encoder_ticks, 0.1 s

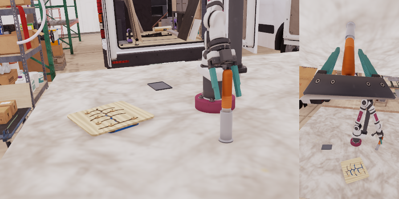R joints -69 3 140 30 20 -64, 80 324 160, -3 42 -91, -100 -9 -2, 60. Camera 439 1155 443, -13 -94 -31, -99 15 -6
1264,2085,3639,2394,2274,1322,60

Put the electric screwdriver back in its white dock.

1271,2063,3639,2356,2298,1344,60
